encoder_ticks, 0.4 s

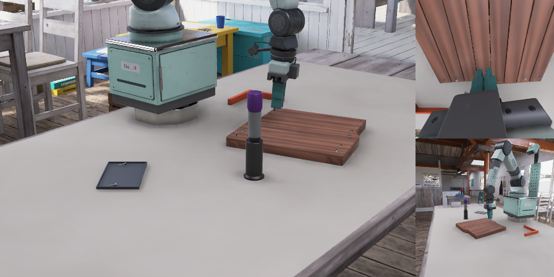R joints -27 45 -10 124 22 18 -22, 344 86 83, -8 -4 -100, 35 -94 1, 6. Camera 1287 -1265 583, -62 70 -34, 75 66 -1
1736,2558,1936,3462,2298,2247,1803,6

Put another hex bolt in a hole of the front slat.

1567,2627,1894,3342,2327,2445,1944,0
